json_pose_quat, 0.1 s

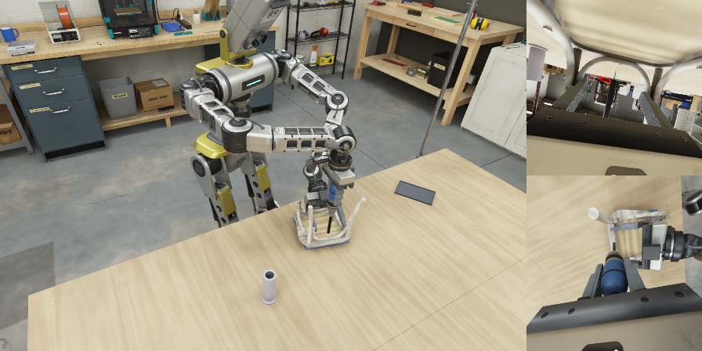R 561 -112 217, 1 1 -100, -87 50 -1, 35. L 557 -101 82, 75 -52 -41, 57 82 0, 92. Base. Camera 933 -869 907, -53 60 -60, 74 67 2
{"right": {"position": [0.561, -0.112, 0.217], "rotation": [0.010, -0.502, 0.865, 0.003], "gripper": 0.035}, "left": {"position": [0.557, -0.101, 0.082], "rotation": [0.517, 0.253, 0.801, -0.162], "gripper": 0.092}, "base": [0.000, 0.000, 0.000]}

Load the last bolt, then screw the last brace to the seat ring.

{"right": {"position": [0.561, -0.109, 0.215], "rotation": [0.009, -0.501, 0.865, 0.002], "gripper": 0.025}, "left": {"position": [0.557, -0.100, 0.082], "rotation": [0.518, 0.252, 0.802, -0.161], "gripper": 0.099}}
